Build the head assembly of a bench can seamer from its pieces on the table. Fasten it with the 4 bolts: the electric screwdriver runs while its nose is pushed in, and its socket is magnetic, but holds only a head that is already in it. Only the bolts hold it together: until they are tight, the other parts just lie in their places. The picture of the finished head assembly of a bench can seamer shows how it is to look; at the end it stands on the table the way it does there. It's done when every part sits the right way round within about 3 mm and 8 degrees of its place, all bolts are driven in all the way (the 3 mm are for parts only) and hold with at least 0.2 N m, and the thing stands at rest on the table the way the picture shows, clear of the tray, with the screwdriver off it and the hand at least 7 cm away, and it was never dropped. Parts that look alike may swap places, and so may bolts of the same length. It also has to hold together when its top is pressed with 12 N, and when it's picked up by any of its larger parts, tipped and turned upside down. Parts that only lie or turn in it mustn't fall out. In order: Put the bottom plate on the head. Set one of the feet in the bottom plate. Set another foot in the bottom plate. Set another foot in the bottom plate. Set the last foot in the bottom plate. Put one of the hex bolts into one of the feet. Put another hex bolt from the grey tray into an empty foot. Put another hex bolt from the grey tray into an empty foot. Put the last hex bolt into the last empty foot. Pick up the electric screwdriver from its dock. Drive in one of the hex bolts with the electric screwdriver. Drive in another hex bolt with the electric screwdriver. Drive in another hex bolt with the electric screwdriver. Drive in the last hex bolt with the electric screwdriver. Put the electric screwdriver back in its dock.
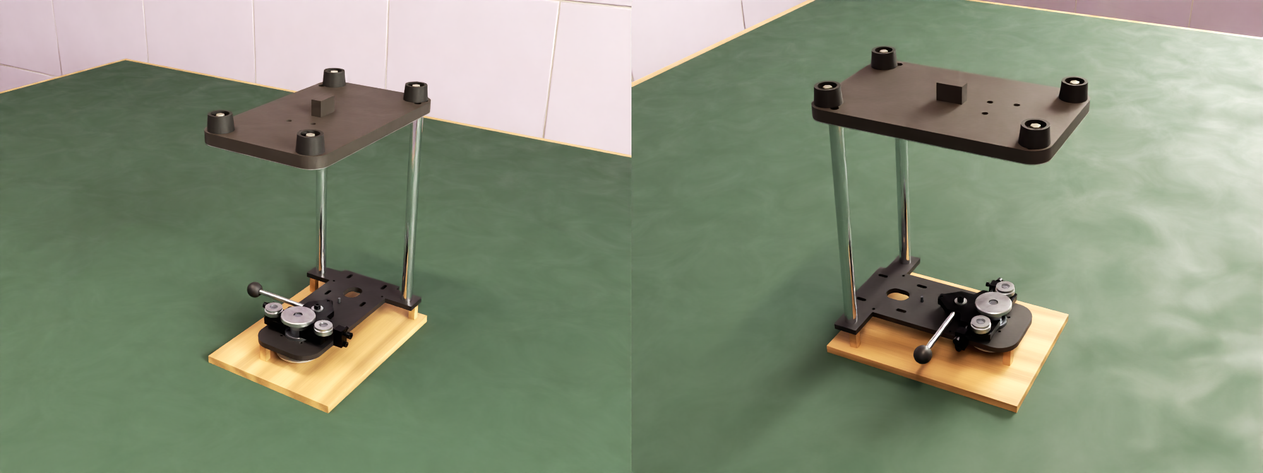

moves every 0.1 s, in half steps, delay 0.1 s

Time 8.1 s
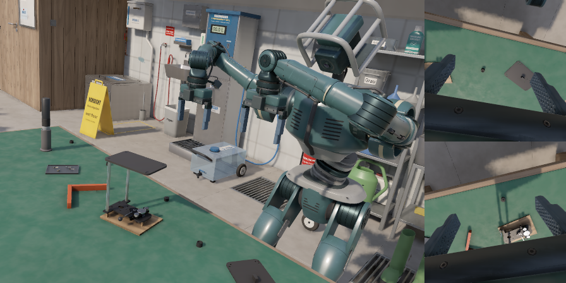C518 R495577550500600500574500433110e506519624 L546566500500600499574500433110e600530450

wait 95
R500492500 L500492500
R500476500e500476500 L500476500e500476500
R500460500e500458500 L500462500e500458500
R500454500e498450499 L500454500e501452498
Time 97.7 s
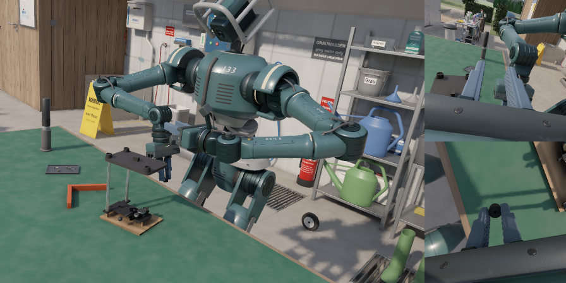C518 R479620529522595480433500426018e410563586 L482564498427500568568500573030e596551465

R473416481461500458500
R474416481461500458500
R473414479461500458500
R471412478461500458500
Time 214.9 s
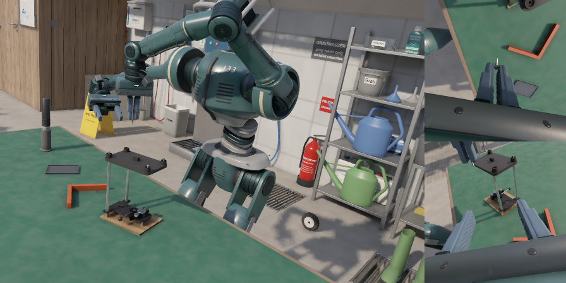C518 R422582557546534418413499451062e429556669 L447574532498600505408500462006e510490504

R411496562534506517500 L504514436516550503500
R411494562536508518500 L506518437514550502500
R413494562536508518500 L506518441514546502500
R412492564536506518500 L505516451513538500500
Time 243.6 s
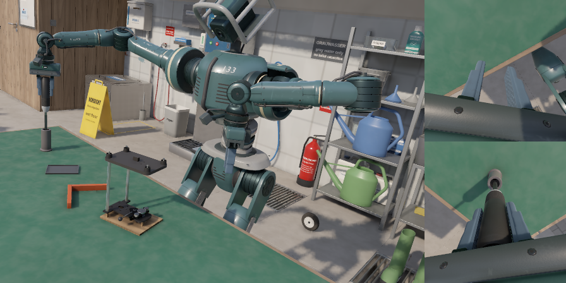C518 R341580613500600500405500469033e411517642 L525587481500600500496500600030e599521467

R501420503
R499438502
R498462499
hold
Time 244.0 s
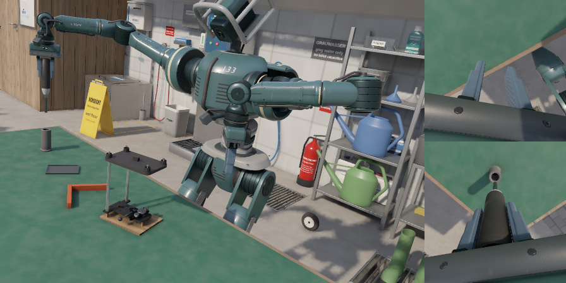C518 R342563614500600500405500469033e412511640 L525587481500600500496500600030e599521467

hold
hold
hold
R502498501
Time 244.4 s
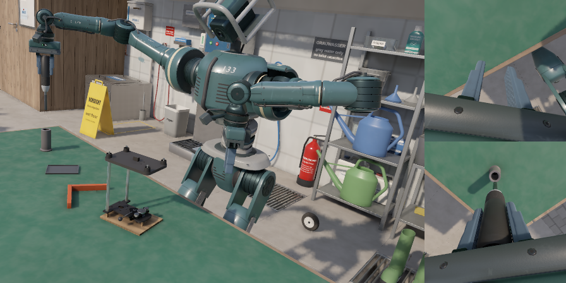C518 R341562614500600500405500469033e412510639 L525587481500600500496500600030e599521467

hold
hold
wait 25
R501496503500502500500
R504494506
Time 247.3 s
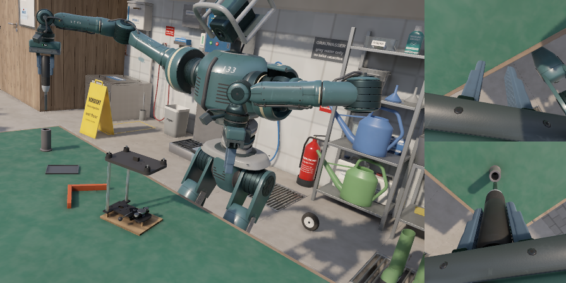C518 R341562614500600500405500469033e412510640 L525587481500600500496500600030e599521467

R507494511500504500500
R507494511500506500500
R508492513500506500500
R510492514500506500500
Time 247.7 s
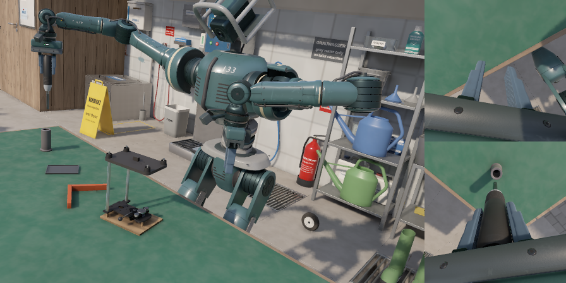C518 R343561616500600500404500472033e413511642 L525587481500600500496500600030e599521467

R513494517500508500500e513494519
R515494518500508500500
R517494518500508500500
R517498518500510500500e515500524
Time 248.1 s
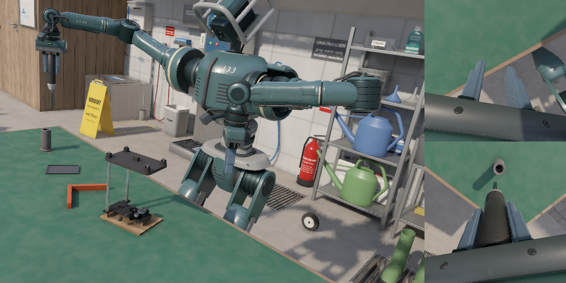C518 R345560620499600500402500478033e415510646 L525587481500600500496500600030e599521467

R519500519500510500500
R522500517500510500500e517500526
R522502516501510498500
R524506512501510498500e517504526
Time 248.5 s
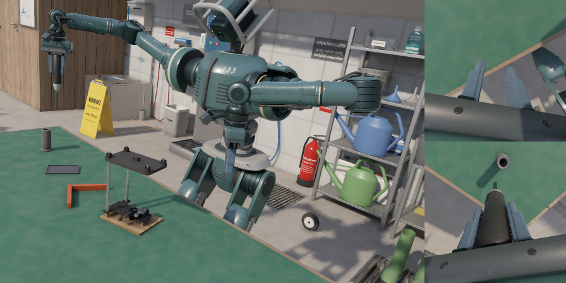C518 R350560624499600500401499485033e418511652 L525587481500600500496500600030e599522467

R526508510500510500500
R529510507500510500500e520510530
R531514502500510500500
R533516496500508500500
